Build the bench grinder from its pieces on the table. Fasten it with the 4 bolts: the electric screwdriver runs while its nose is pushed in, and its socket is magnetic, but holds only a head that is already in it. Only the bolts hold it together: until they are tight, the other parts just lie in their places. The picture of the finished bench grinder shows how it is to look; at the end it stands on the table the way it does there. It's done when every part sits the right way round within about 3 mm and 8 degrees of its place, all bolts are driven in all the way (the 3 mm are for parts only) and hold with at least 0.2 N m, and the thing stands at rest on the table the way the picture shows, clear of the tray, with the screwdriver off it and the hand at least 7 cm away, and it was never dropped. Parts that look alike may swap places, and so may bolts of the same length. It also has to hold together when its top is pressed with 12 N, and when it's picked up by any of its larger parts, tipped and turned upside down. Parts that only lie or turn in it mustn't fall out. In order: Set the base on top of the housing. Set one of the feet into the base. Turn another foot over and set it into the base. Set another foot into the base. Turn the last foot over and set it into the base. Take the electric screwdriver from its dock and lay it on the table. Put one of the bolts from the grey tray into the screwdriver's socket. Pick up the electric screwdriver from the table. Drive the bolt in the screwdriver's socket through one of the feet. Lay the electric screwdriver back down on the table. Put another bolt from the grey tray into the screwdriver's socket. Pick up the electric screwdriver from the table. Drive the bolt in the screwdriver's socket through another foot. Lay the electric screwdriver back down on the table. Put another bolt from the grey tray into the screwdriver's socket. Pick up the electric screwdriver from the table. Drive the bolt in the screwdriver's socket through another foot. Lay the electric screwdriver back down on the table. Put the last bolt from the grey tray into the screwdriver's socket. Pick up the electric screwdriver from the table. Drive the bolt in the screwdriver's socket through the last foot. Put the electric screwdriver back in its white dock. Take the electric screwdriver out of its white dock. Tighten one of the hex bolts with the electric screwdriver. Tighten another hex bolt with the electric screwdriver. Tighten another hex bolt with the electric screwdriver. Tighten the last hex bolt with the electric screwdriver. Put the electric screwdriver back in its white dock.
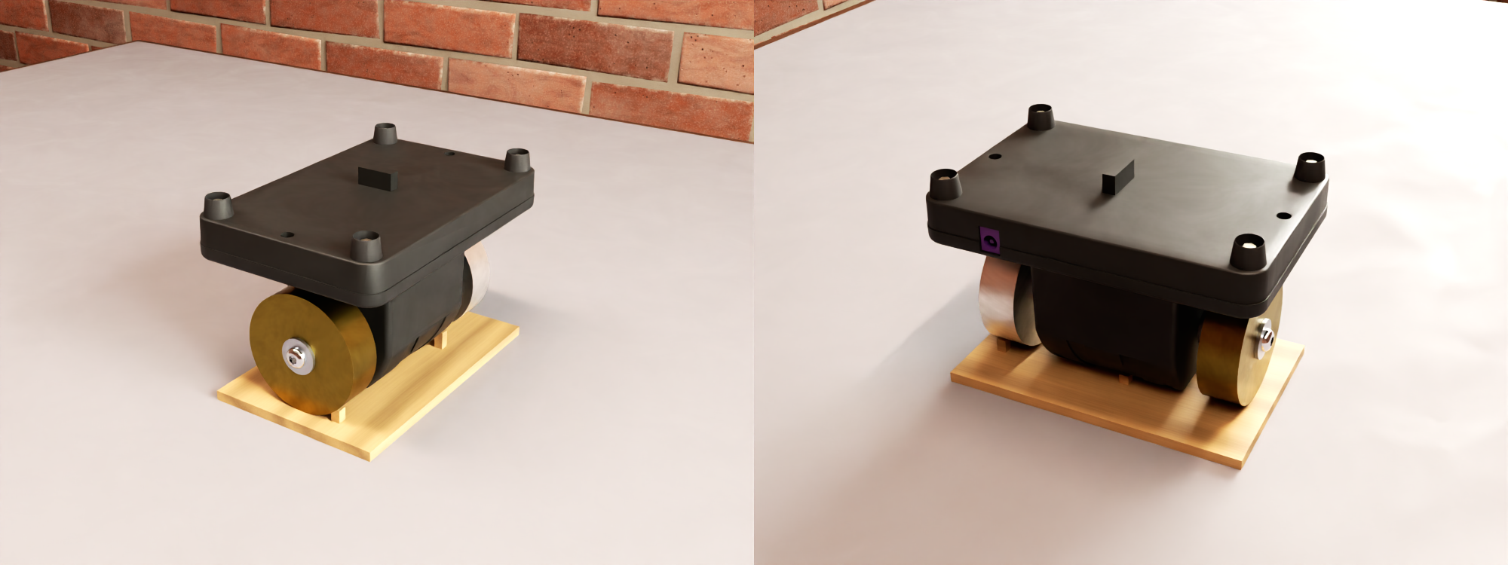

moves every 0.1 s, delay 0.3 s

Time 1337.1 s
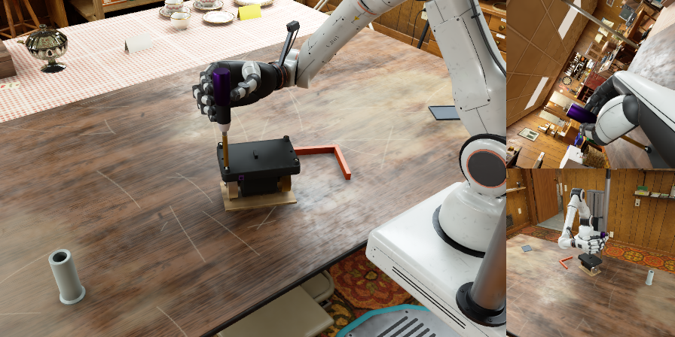C537 R484616469482486403402502517027t521538677i530587678m505586678r483585672l461583655e577557470

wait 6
Rt503537488
hold
R501499500
R501501500
R501502500
R502502500
Rm501489495
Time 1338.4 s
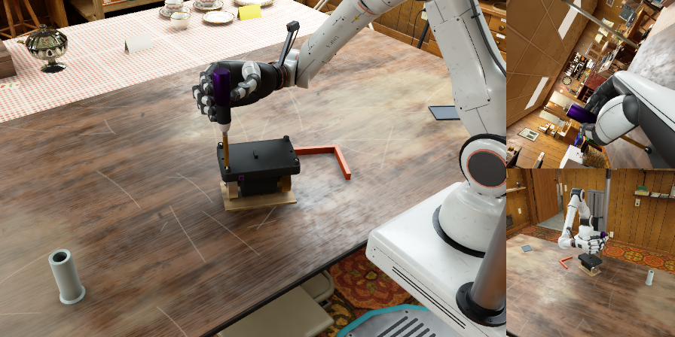C537 R484616469482486403402502517027t521538677i530587678m505586678r483585672l461583655e577557470

hold
hold
hold
hold
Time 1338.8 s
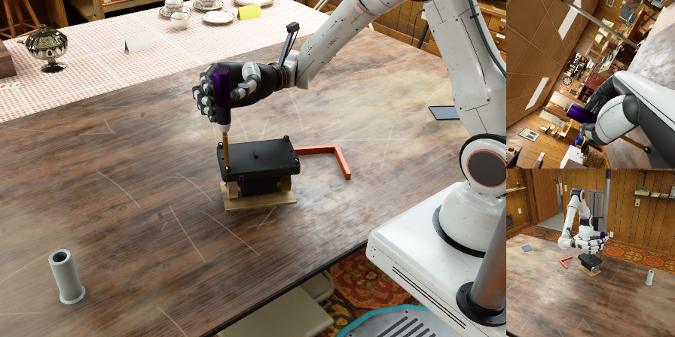C537 R484617469482485403402502518027t521538677i530587678m505586678r483585672l461583655e577557471

hold
R501499499
R501497499i499478492
R502497499
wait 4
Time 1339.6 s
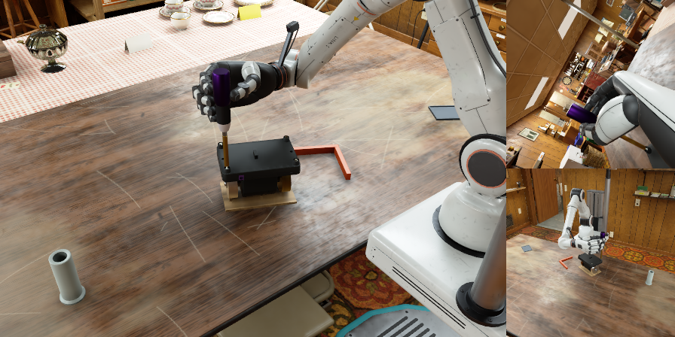C537 R484616469482486403402502517027t521538677i530586678m505586678r483585672l461583655e577557470

hold
Rr500498499
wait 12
Rr500498500
hold
hold
Rr500497499
